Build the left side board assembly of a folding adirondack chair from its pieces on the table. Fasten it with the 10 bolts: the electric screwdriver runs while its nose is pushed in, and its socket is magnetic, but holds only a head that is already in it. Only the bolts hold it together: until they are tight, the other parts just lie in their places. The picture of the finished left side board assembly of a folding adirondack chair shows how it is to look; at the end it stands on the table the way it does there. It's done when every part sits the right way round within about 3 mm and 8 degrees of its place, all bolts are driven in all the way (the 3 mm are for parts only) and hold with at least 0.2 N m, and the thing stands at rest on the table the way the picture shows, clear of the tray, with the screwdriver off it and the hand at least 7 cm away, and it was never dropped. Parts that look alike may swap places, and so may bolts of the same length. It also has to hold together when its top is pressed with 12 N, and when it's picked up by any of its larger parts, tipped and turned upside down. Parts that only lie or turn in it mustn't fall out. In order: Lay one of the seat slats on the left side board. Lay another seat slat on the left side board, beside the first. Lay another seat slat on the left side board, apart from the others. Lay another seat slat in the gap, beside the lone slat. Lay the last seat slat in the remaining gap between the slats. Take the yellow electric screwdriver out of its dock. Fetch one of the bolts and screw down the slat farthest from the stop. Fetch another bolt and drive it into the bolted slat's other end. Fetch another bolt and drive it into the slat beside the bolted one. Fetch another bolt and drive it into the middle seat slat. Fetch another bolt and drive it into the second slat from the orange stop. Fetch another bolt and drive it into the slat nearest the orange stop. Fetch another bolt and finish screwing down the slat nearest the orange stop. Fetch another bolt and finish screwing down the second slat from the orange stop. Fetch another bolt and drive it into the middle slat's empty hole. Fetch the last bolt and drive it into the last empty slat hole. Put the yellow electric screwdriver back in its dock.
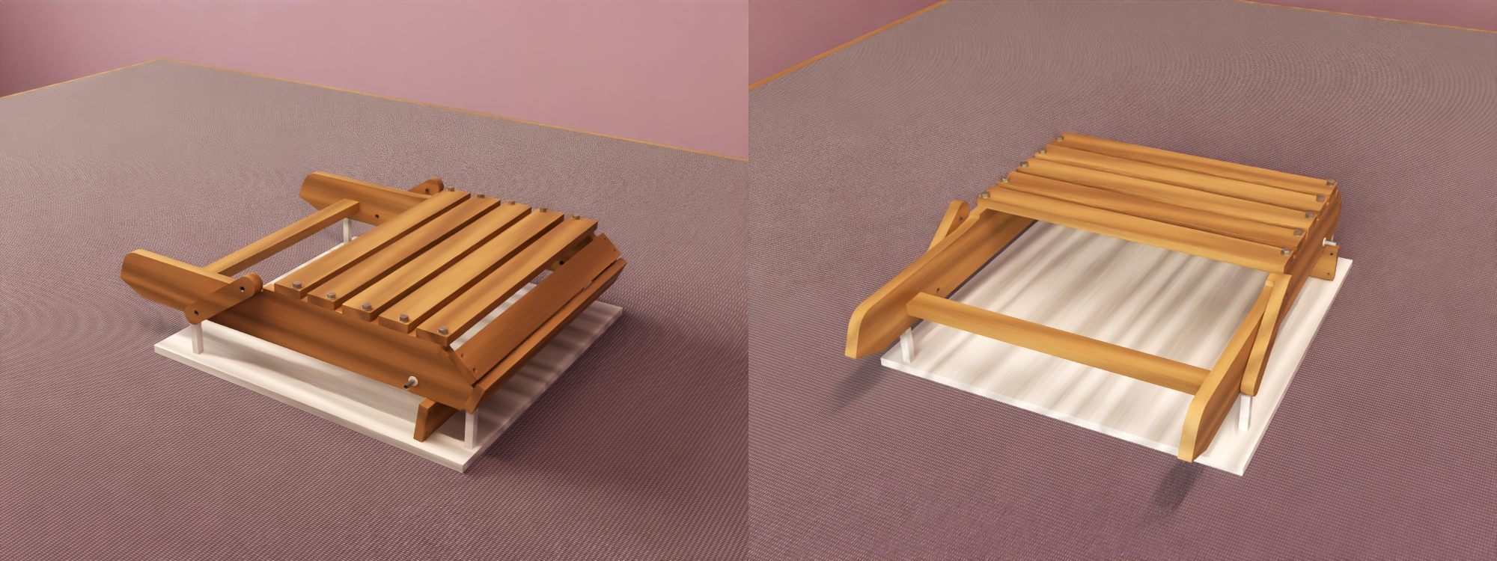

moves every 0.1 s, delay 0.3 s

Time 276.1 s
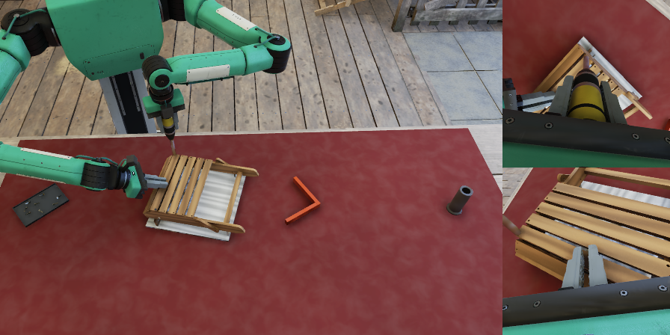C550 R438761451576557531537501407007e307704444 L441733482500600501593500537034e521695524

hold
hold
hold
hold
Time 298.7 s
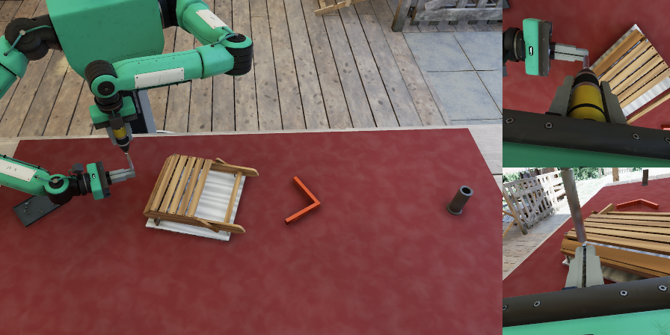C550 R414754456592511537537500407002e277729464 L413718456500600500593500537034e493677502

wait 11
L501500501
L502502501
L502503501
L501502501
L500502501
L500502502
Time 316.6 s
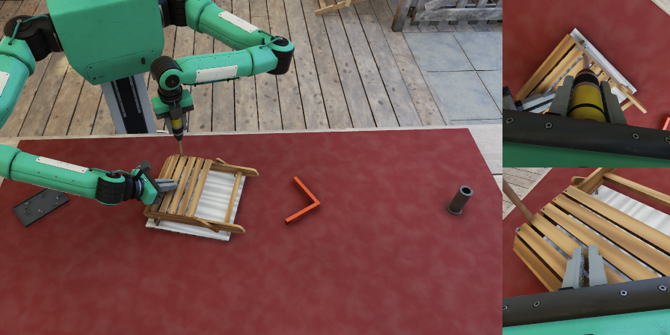C550 R445761449566557549560500420007e320707441 L448732480500600500593499537034e525697528

hold
hold
hold
L500504501
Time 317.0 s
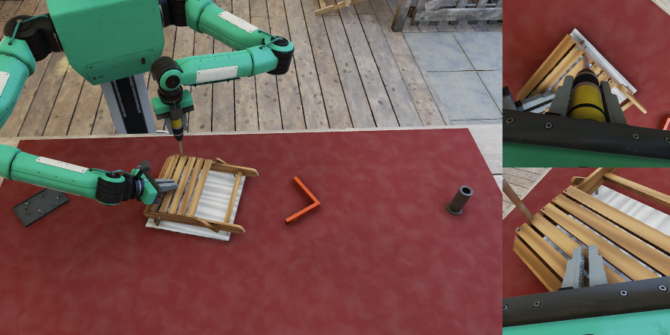C550 R445761449566557549560500420007e320707441 L448732480500600501593499537034e525697528

hold
hold
hold
hold
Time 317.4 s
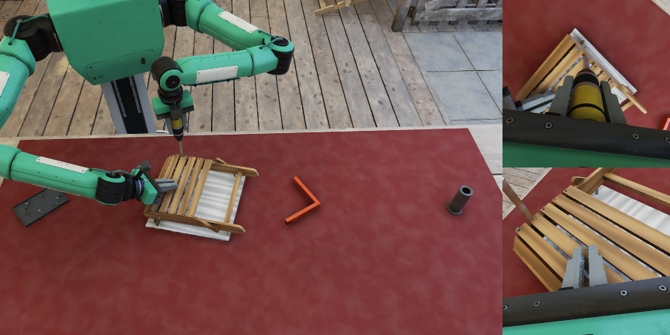C550 R445761449566557549560500420007e320707441 L448733480500600501593500537034e525697528

L499504500
hold
hold
hold
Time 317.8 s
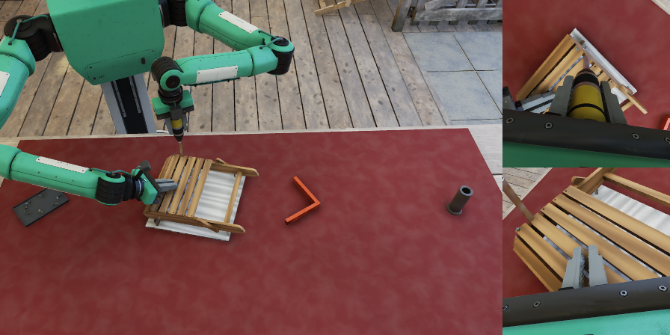C550 R445761449566557549560500420007e320707441 L448733480500600501593500537034e525697528

L500504501
hold
hold
hold
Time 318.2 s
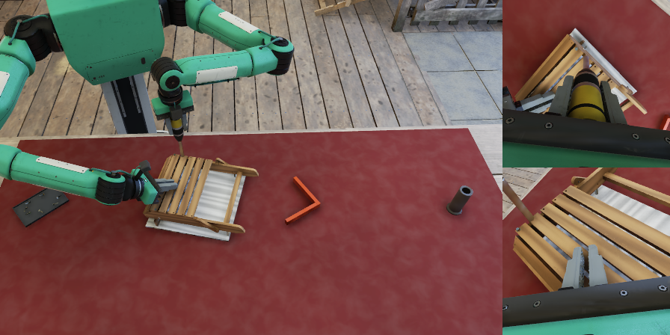C550 R445761449566557549560500420007e320707441 L448733480500600501593499538034e524697528

hold
hold
hold
Le498517499
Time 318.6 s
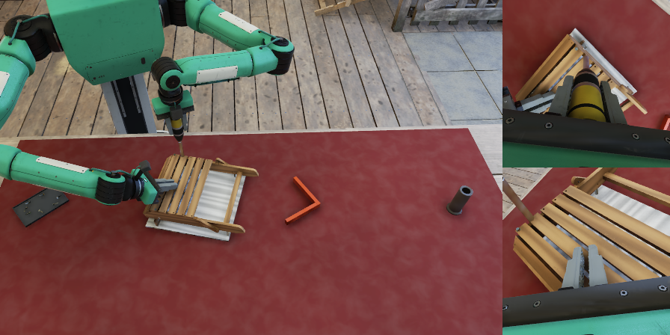C550 R445761449566557549560500420007e320707441 L448733480500600501593500537034e525698528

hold
hold
hold
hold
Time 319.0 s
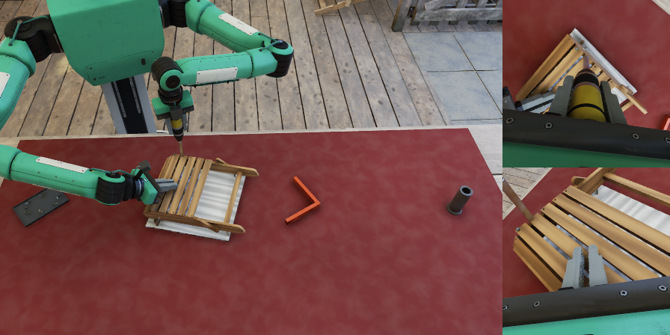C550 R445761449566556549560500420007e320708441 L448733480500600500593500537034e524700528

hold
hold
hold
hold
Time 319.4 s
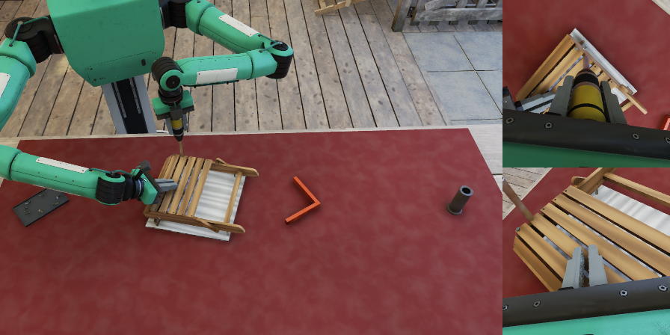C550 R445761449566557549560500420007e320708441 L448733480500600500593500537034e524701527

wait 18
L499503500
L500501500e501497501
L500499500e502491502
L500497500e503489502
L500495501e502488501
L499492501e502487501
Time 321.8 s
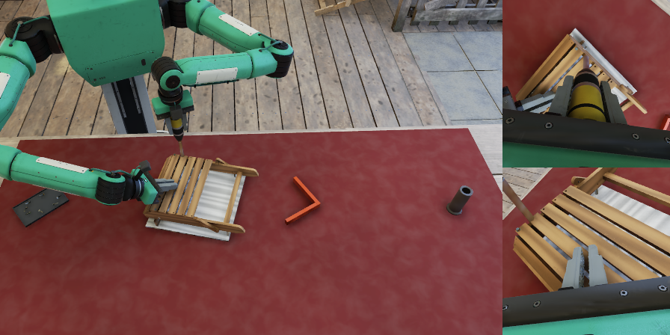C550 R445761449566557549560500420007e320708441 L448732480500600501593500537034e524700527

L499488501e501485500
L499486501e500484500
R498502502 L499487501
R499499502 L500488500e500489500
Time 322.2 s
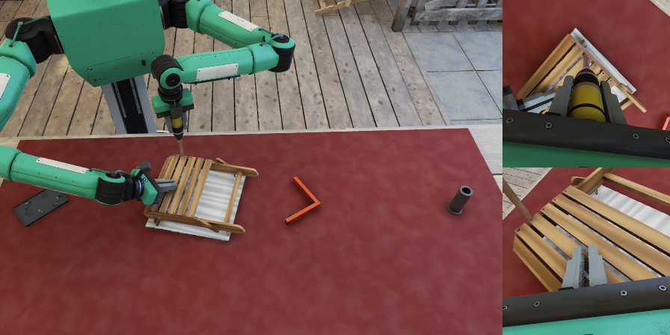C550 R445761449566557549560500420007e320708441 L448730480500600501593500537034e525695528

R497494502499500501500 L500492501
R492488501498499502500 L500495501
R485484500496498502500
R475481499494498503500
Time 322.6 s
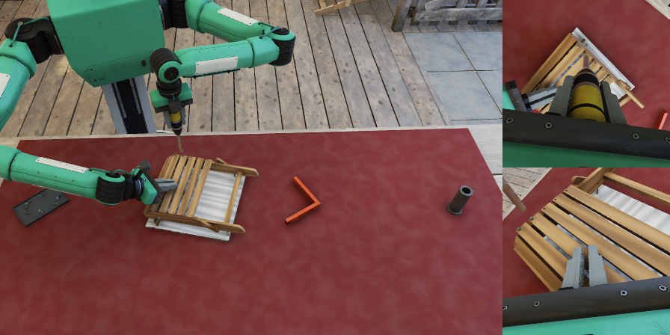C550 R444760450566557549560501420007e320708441 L448725480500600501593500537034e525689528

R465482498493497504505
R457484496491496505500
R453486496490495506504e468475507
R452488496490495506500
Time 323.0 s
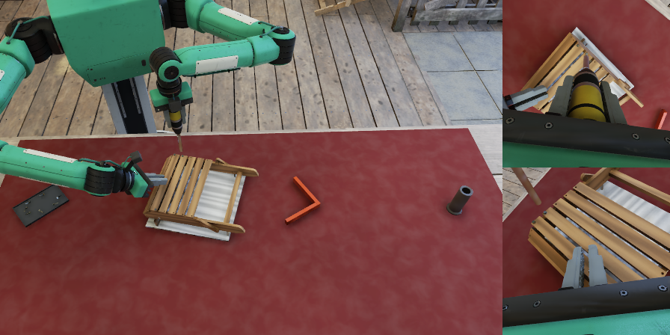C550 R436754449562563547562497421007e314701441 L448725480500600501593500537034e525688528

R452490496489495507500
R450494496490494507500
R449495496490494507500
R449497495490494507500e469487516
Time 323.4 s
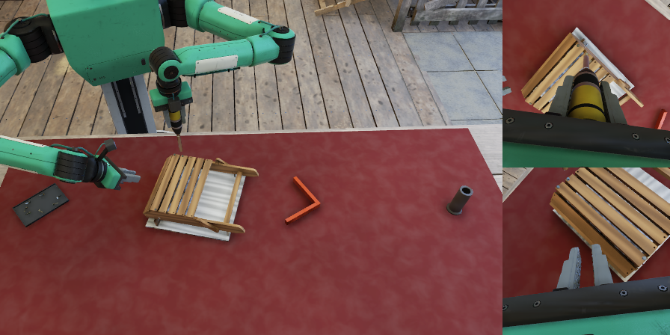C550 R415748447553574540567491427016e299690444 L448725480500600501593500537034e525687528

R448499494490494508500
R447503495490494508500
R447507496491494508500
R448510496491493508500
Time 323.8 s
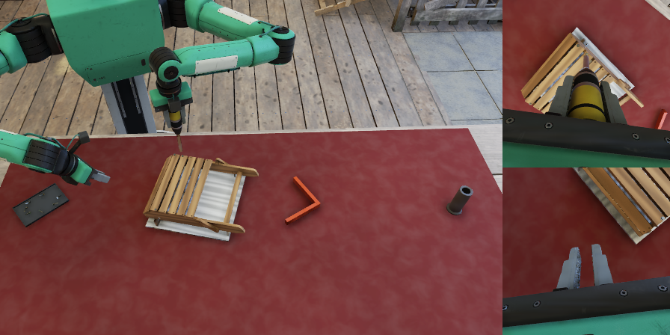C550 R393746444542585532574487434016e283684451 L448725480500600501593500537034e525688528

R450513495491493508500
R450515495492493508500e477501520
R450516496492494509500
R451517496492494509500
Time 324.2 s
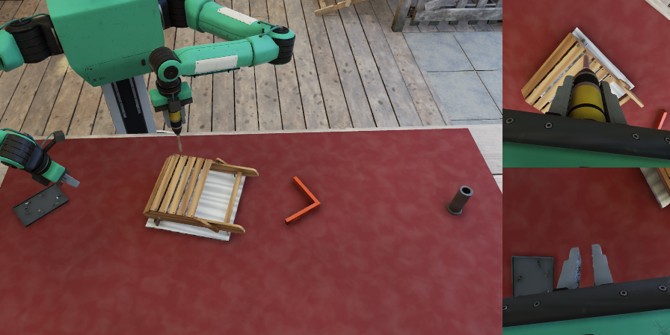C550 R370750442530593522582487444016e269684461 L448725480500600501593500537034e525688528

R452519496492494508500
R454521496493494508500
R456522497493494509500
R460523497494494508500
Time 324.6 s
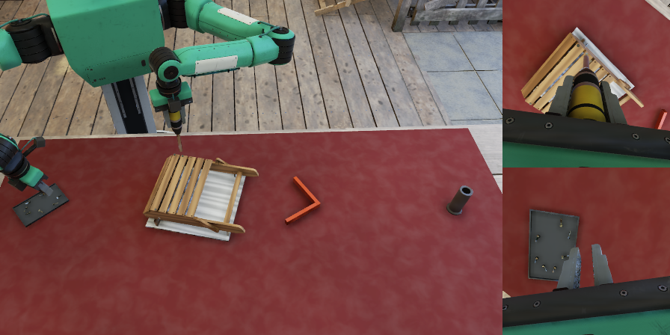C550 R348758439517598513588491453016e258686471 L448725480500600501593500537034e525688528

R465522497495495507500
R473521499496496505500
R482518500497498503500
R491513500498499502500
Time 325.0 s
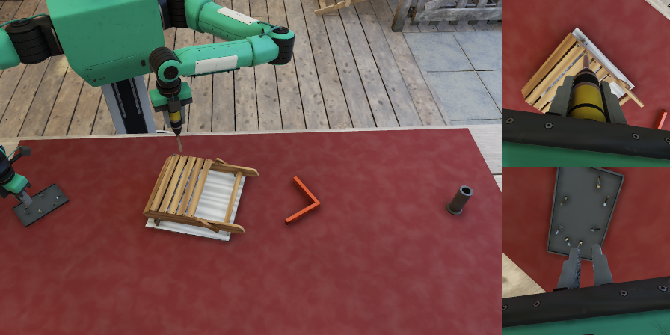C550 R329768437505600504592497462016e250690480 L448725480500600501593500537034e525688528

R498508500
hold
hold
hold
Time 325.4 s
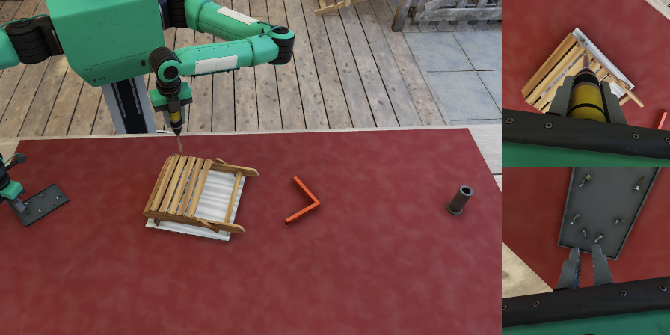C550 R322775437500600501594500465016e247692484 L448725480500600501593500537034e525688528

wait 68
R500499502500500500497
R500500502500503500500
R500501502500508500500
R500501503500514500500
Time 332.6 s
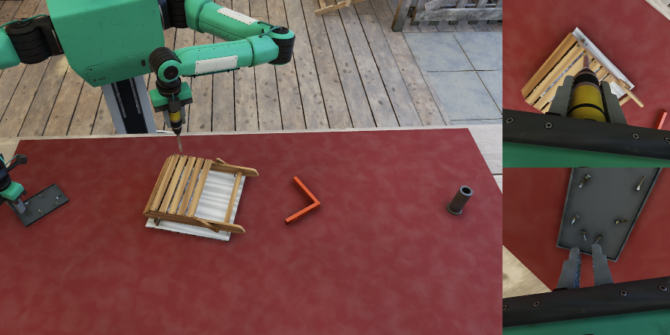C550 R322776437500600501594500465015e248692484 L448725480500600501593500537034e525688528

R500502504499520500496e501497498
R499504505499525500500
R499505505500527500500
R499506505500525500500
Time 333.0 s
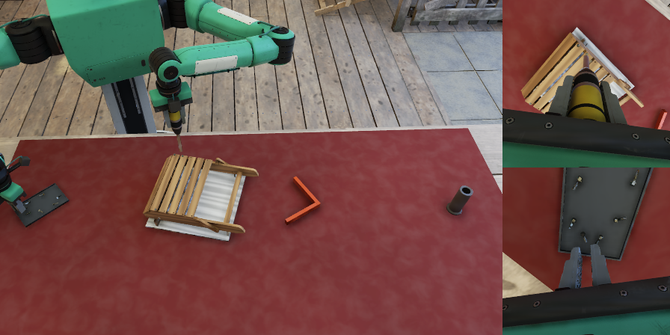C550 R322777438500600501587500450008e247692484 L448725480500600501593500537034e525688528

R499506504500520500500
R500505503500513500500
R500505502500506500500
R500504502500502500500
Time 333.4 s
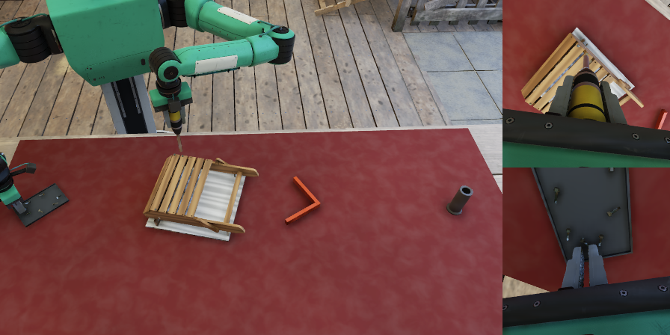C550 R322780439500600500562500421008e247692484 L448725480500600501593500537034e525688528

hold
R500503502
hold
hold
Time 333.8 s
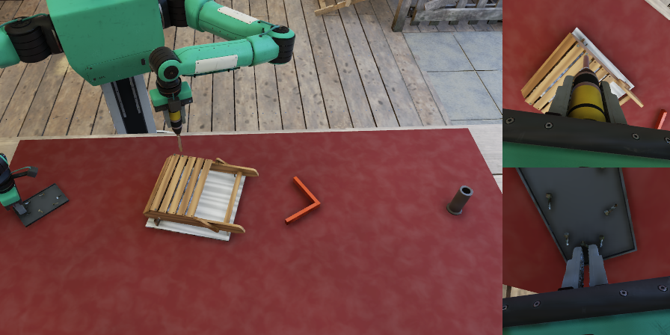C550 R322781440500600500554500416008e247692484 L448725480500600501593500537034e525688528

hold
hold
R499503502500500501508
R499501502
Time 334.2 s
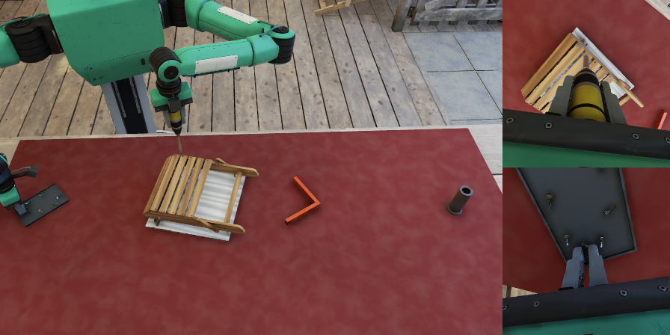C550 R322781440500600500554500416008e247692484 L448725480500600501593500537034e525688528

R499497501
R499490500
R498486500
R498487500
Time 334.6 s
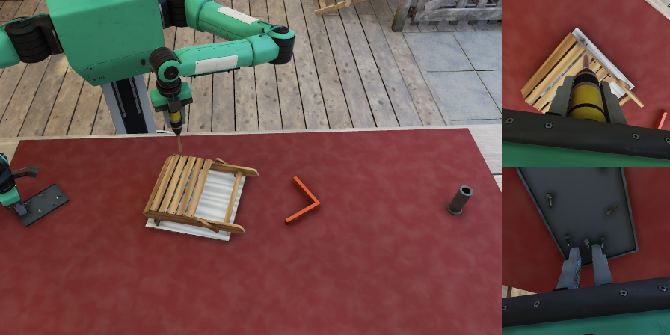C550 R321782440500600500554501416016e247692484 L448725480500600501593500537034e525688528

R498490500
R498494500
hold
hold
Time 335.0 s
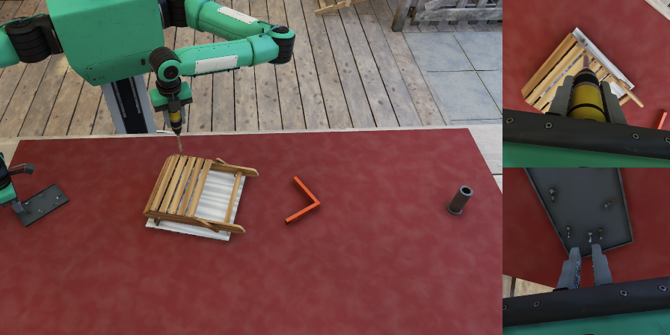C550 R321777439500600500554500416016e246692486 L448725480500600501593500537034e525688528

R501499501
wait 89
R501499501500501500503
R501499501500504502500
R501500501499508504497
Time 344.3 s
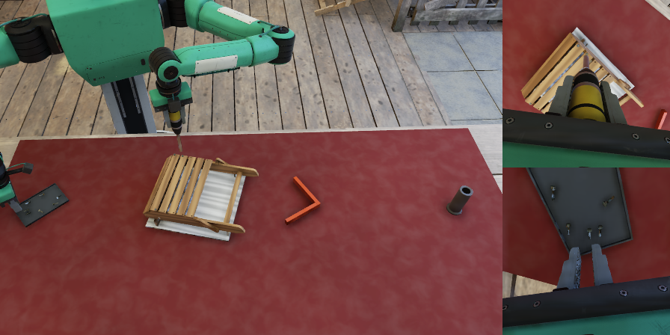C550 R320776439500600500554501416016e246692486 L448725480500600501593500537034e525688528

R502502501498514507500
R503503501497520510497
R504503502496525512500e519496473
R504503502496527513500
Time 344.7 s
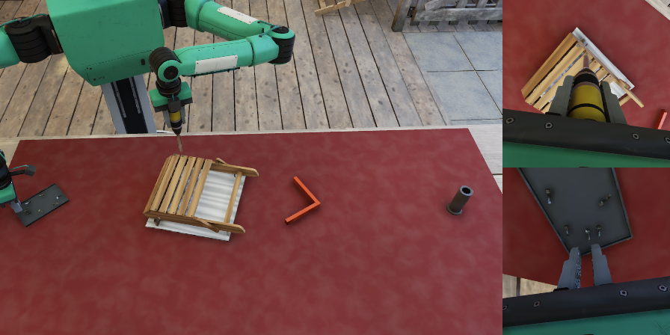C550 R321777439495600500546502411013e247692485 L448725480500600501593500537034e525688528

R503504502497524512500
R502506503498519509500
R501505502498512506500
R501503502499506503500
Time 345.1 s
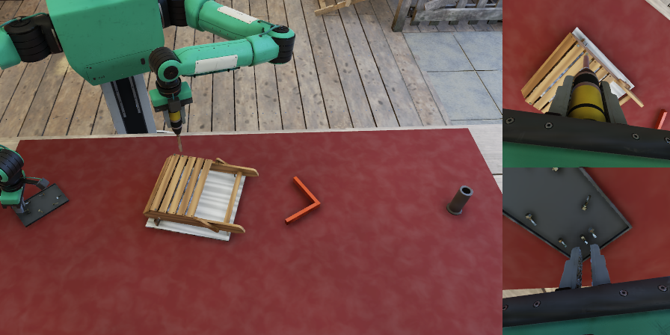C550 R322779439477597500510503401012e254691475 L448725480500600501593500537034e525687528

R501502502499503502500
R501501502
hold
hold
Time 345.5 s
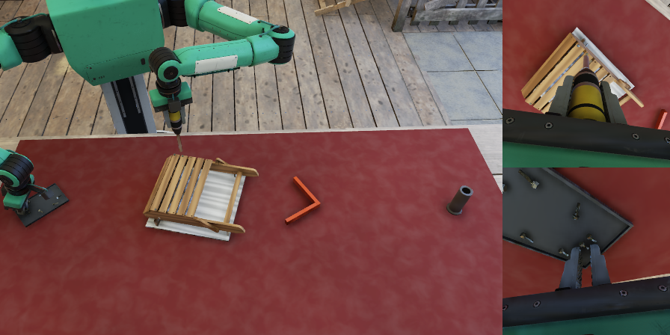C550 R322781440469595503493501400012e259692469 L448725480500600501593500537034e525687528

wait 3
R500500501501500499495
hold
R500501502500499499500
R502501502499499492500
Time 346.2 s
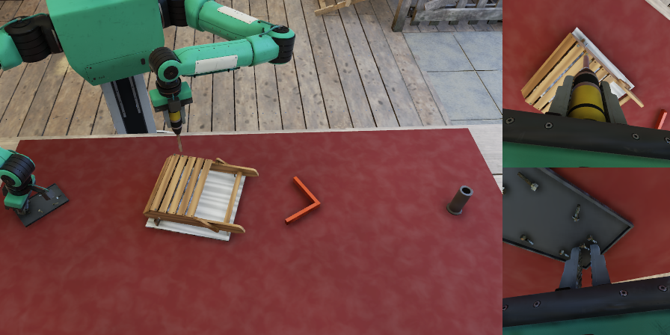C550 R323781440469595502493500400010e260692468 L448725480500600501593500537034e525687528

R504502503499500484500
R505502504499500480500
R506502504499500480500
R504501503499500487500
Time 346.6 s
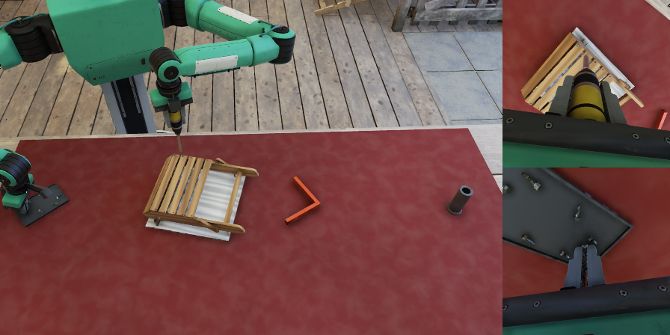C550 R323781440477597502493500400004e258692471 L448725480500600501593500537034e525687528

R502500502499500496495
R501500501
hold
hold
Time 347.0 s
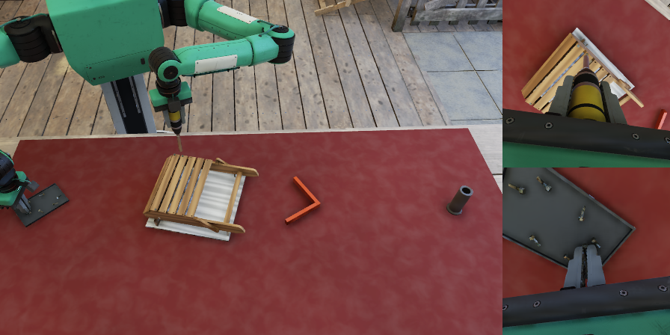C550 R325782441500600500493500400004e249692482 L448725480500600501593500537034e525687528

hold
hold
R500500501500500500500
hold
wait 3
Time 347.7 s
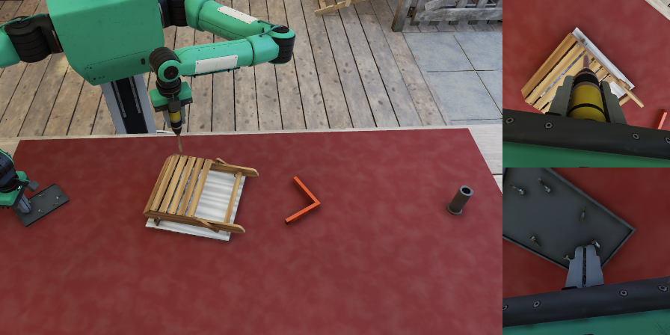C550 R325782441500600500493500400002e249692482 L448725480500600501593500537034e525687528

R500499501
R499495502
R501490502501499499500
R507484503501499497500
R516482505503498493500
R528482506504496488500
R540484507506494483500
R549485509507493478500
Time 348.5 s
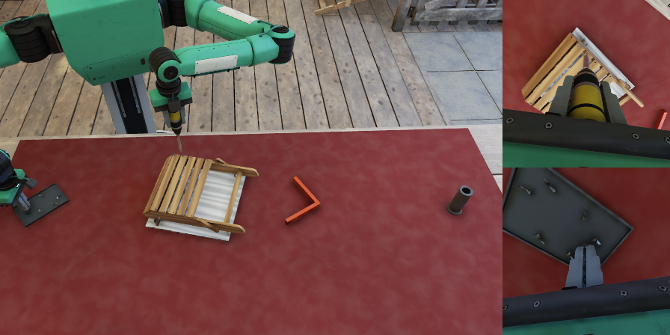C550 R326778441502600501494501400002e248692483 L448725480500600501593500537034e525687528

R554486510507493475500
R555488511507493473500e511501485
R555488510506493473500 L500496502
R555486508505493473500 L500491501e500492500
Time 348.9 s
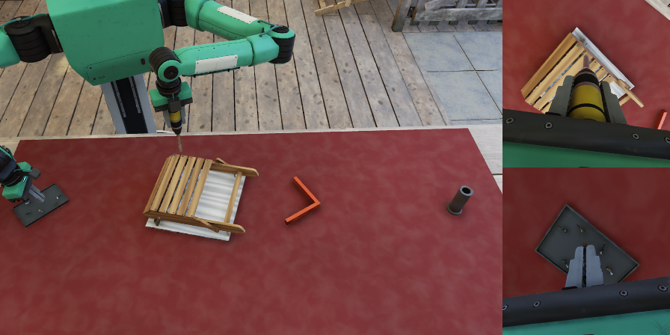C550 R342771444526596511503510401002e250692481 L448725480500600501593500537034e525687528

R555486509505494473500 L498485499e498483498
R555485510505495472500 L492481496e493478493
R555486510504496472500 L483480491
R554486510503496472500 L474482483
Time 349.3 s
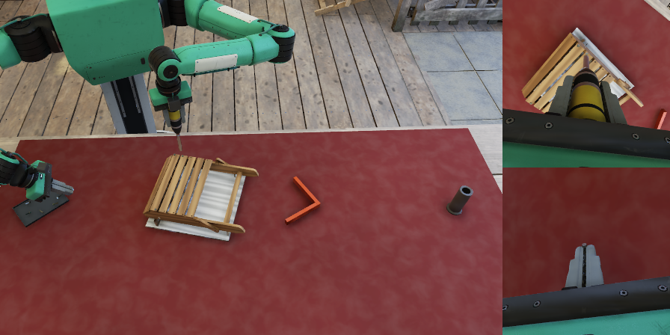C550 R366766448559577524520515403002e255693474 L448724480500600501593500537034e525686528

R553486509503497472500 L466484477
R550487509503498474500 L461489474e464490468
R545488509502499478500e527541490 L459492474
R537489509501499483500 L460493475
